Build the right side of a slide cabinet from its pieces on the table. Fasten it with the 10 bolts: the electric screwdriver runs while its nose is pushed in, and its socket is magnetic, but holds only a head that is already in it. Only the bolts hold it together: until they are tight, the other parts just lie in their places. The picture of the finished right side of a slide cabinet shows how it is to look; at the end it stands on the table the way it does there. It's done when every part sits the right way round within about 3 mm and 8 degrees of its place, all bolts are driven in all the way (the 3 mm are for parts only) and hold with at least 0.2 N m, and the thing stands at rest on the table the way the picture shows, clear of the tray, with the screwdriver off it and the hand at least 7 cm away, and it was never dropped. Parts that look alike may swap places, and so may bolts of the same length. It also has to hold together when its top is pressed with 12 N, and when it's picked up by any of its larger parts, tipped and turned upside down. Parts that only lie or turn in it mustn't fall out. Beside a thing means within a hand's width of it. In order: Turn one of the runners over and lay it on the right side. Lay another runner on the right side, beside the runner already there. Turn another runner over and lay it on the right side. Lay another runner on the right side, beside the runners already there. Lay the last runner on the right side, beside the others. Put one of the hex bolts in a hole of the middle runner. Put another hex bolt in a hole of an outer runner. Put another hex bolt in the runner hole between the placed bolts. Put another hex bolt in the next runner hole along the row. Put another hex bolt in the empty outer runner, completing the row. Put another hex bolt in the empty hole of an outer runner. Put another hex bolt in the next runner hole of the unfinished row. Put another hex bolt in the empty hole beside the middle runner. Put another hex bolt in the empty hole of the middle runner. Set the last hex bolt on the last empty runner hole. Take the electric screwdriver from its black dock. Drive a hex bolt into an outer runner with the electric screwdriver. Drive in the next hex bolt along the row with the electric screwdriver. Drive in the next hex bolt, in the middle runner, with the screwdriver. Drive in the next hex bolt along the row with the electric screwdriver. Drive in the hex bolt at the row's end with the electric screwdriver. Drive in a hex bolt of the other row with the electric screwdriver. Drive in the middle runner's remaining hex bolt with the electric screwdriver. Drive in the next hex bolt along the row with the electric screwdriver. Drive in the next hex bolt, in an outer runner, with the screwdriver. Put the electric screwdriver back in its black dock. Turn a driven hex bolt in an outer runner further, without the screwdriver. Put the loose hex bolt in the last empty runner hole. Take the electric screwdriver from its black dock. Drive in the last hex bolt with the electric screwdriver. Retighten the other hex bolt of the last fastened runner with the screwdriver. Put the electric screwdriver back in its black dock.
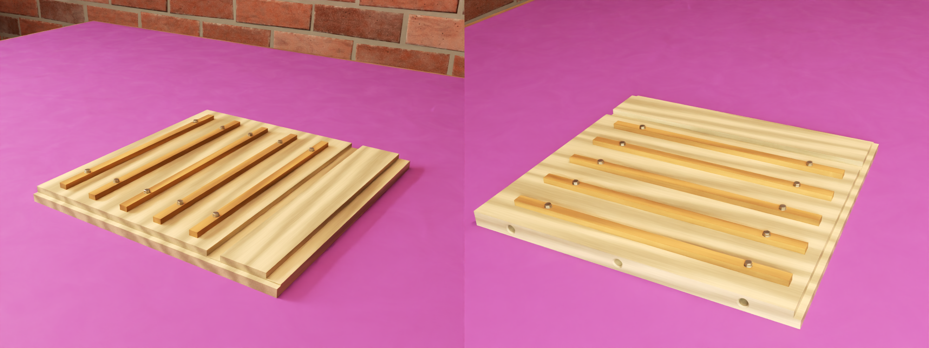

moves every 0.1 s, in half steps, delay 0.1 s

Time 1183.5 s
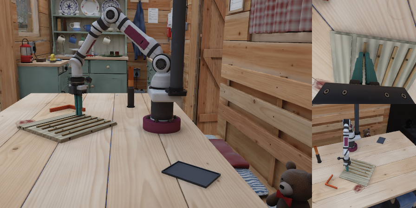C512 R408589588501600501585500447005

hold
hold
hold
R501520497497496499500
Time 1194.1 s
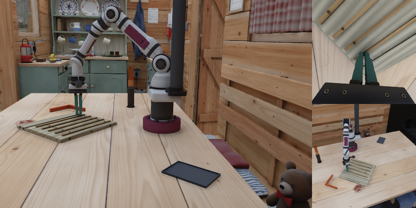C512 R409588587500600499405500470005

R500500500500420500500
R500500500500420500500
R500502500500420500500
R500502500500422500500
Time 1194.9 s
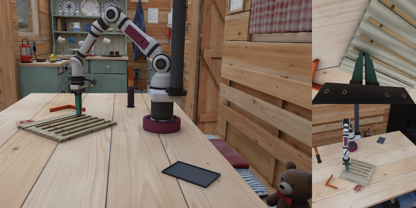C512 R409588588501600499495500400005

R498500501500422500500
R498500501501422502500
R499500498501420502500
R499500498500420500500
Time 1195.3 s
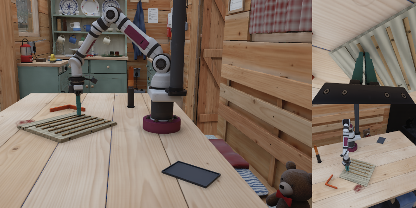C512 R408588588502600500543499410005

R499500498500420500500
R499500498498420501500
R499500498498422501500
R499500498498422501500
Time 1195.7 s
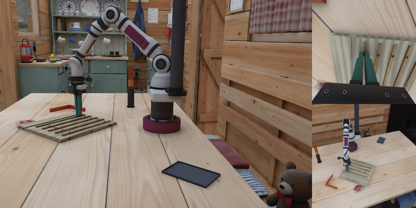C512 R408588588501600501589499455005

R499500498500420500500
R499500498500420500500
R499500498498420501500
R499500498498422501500
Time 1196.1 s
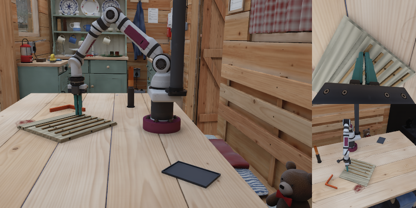C512 R408588588501600501599499510005

R501500497498444501500
R502500499500474500500
hold
hold
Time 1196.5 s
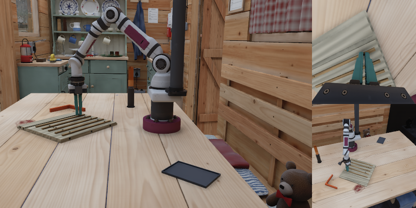C512 R407588588500600501591500541005

hold
R502500499500500500514
R502500499500500500508
hold
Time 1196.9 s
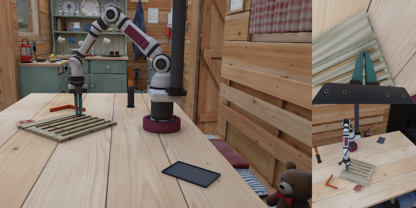C512 R407588588500600501591500542005

hold
hold
hold
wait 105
R498496501
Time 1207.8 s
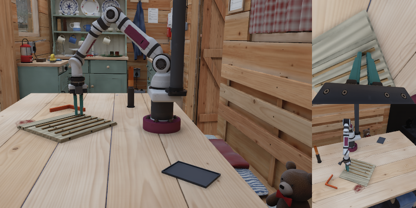C512 R408588588500600501591499542013

R500490500
R499486498500502500505
R499482494500510500500
R497478488500520500500
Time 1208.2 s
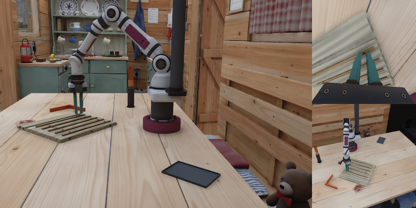C512 R407586587500600501591500540016

R495476478500534500500
R490478469500546500500
R488482464497554499500
R487484462498560501500
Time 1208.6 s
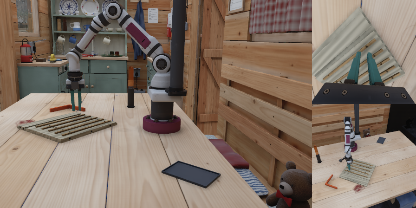C512 R406582582500600502599500515018

R487486462500562500500
R485486463500562500500
R485488463498562501500
R487490462498562501500
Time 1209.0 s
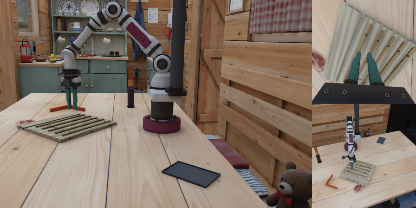C512 R403578574500600501594500465018

R489492461500562500500
R489494461500562500500
R489496461498562501500
R489498461498562501500
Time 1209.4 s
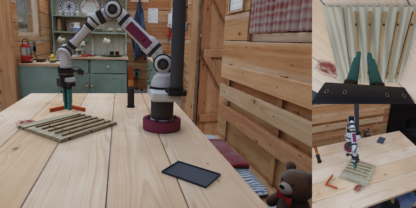C512 R401577567501600502573501432018

R488500459498562501500
R487502462498564501500
R487504462498564501500
R487508462500562500500
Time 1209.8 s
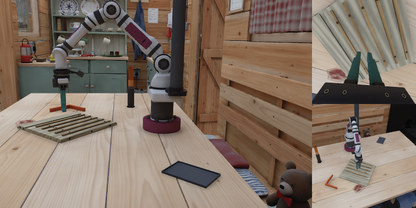C512 R399577559501600501536500407018

R489510461500562500500
R489510461498562501500
R487512462498562501500
R484514461498562501500
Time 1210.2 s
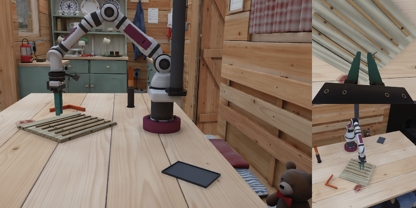C512 R397579550501600501492501400018

R488516464498558501500
R491518467498554501500
R492520473499542503500
R493522479499530503500
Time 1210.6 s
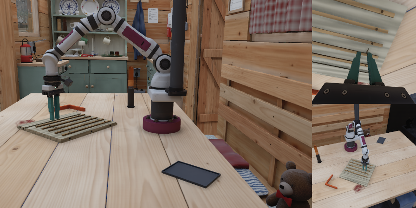C512 R394583542501600500450501413018

R497520488498518501500
R498516496
R500508500
hold
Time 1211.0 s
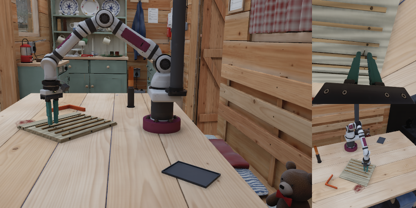C512 R394586541501600499443500418018

hold
R500500500
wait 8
R500500500500500500497
R500502500500500500507
R500506500
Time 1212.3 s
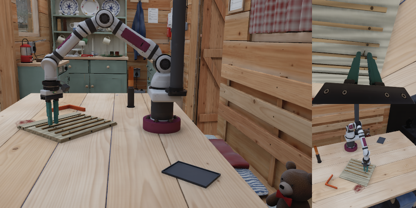C512 R394587541501600499444500417015

R500510500
R500514500
R502514499
R502512499
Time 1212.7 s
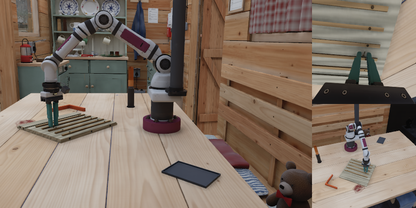C512 R394589541501600499444500417015

R500508500
R498506501
hold
hold
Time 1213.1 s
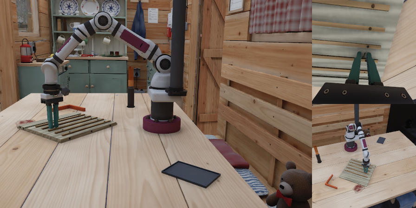C512 R394591541501600499444500417015

R500500500502500499485
hold
R500500500500500500500
hold
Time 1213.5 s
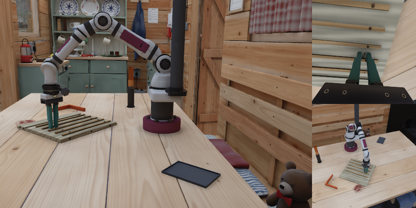C512 R394591541501600500444500417006

hold
hold
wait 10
R502498499
R502494499
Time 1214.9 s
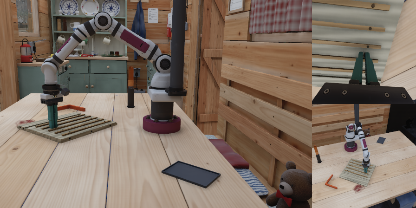C512 R394591541501600500444500417006

R499488498
R498482496500502500500
R498478490500508500500
R492474482500514500500
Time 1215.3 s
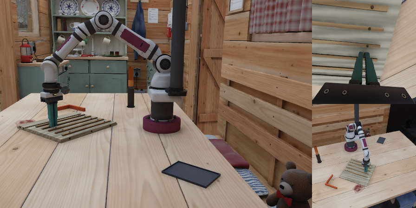C512 R394588540501600500443500418006

R484474470500520500500
R478478457500526500500
R475488450500532500500
R474500448498534501500
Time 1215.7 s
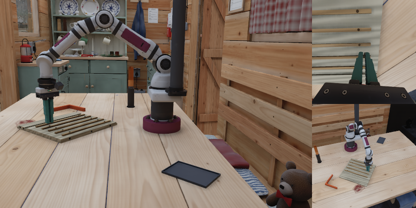C512 R391583534501600500432501426006

R475512450499534503500
R476520452499534503500
R480528456498534501500
R484532461498532501500
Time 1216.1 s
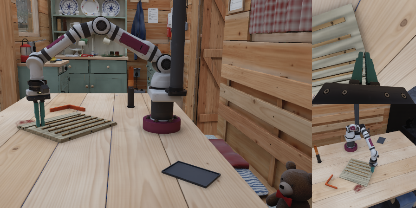C512 R386585524501600501416501445006

R489532470498526501500
R491530480498520501500
R495526489498512501500
R498520495
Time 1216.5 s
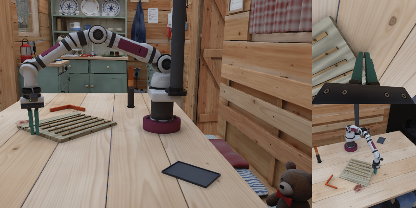C512 R384591517501600500407501463006

R499514498
hold
R500504500
hold
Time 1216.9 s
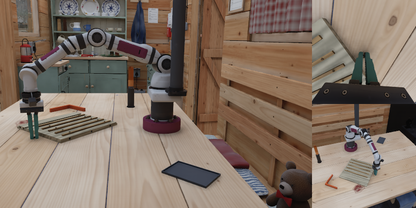C512 R383594517501600499407501464006

hold
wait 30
R500500500500500500514
R500500500500500500507
hold
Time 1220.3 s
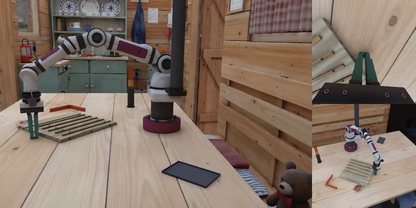C512 R383595517501600499407501464007

hold
hold
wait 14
R500498500
R500496500
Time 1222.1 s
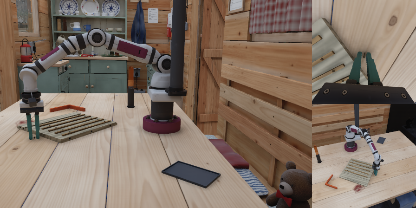C512 R383595517501600499407501464013

R500492500498500501503
R499488498496502500500
R497486499490502498500
R500488500482502495500
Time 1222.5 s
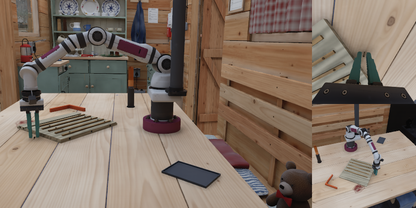C512 R383593516501600497406500465013

R501492502475504494500
R500494500471504494500
R498496501468504493500
R498498501467504491500
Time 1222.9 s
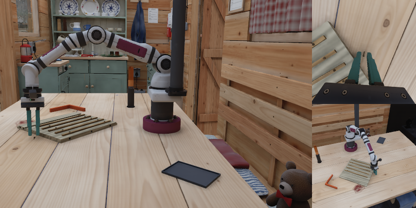C512 R383591516505598479405498468016

R500498500467506491500
R500498500467506491500
R500498500467504491500
R498498501466504489500
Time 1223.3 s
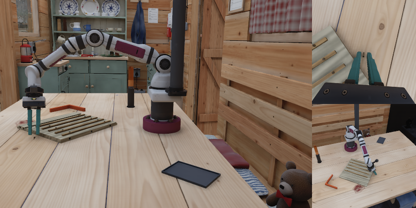C512 R383590516510590457404497472016

R500498500466504489500
R501498502467504491500
R501498502467504491500
R500498500472504491500
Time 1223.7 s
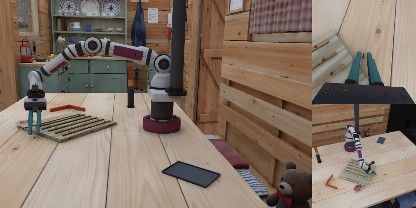C512 R383589516515576437403498475016

R500498500476502491500
R501498502482502495500
R501500502488502499500
R500500500
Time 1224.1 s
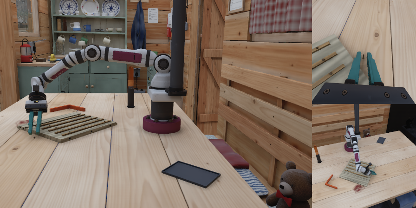C512 R383589516517565426403499477016

R500500500499500498500
hold
hold
hold
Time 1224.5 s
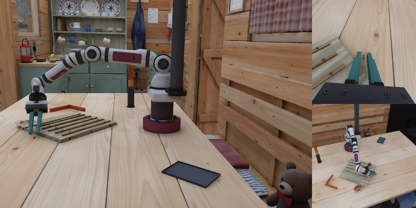C512 R383589516517564425403500477016

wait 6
R500502500500500500497
R500504500500500500507
R500508500
R500512500
R500514500
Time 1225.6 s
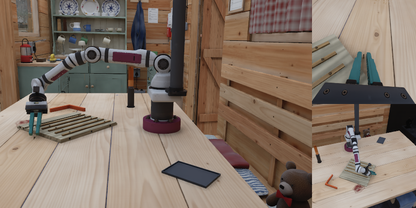C512 R383590516517564425403500477013

R498514501
R498510501
R500508500
hold
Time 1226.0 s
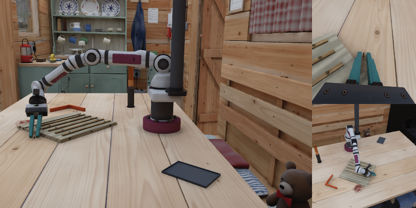C512 R383592517517564425403500477013

hold
R502504499500500500487
hold
hold
hold
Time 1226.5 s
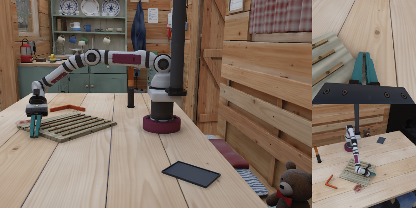C512 R383592517517563425403499477006

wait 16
R500500500
R500496500503500501500
R501486506508502503500
R501476511516502506500
R498468521527502512500
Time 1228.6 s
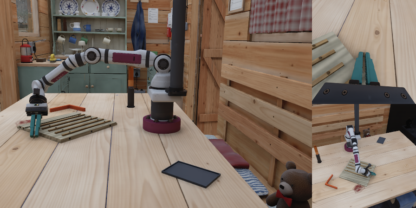C512 R383591517515566427402499478006

R498462529538502516500
R498462538548502518500
R499464542554502517500
R498468543556504516500
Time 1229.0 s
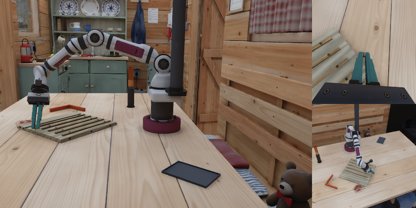C512 R383585523507582444402494479006

R498474543556504516500
R497482541557502514500
R497486541559502513500
R497492541560502510500
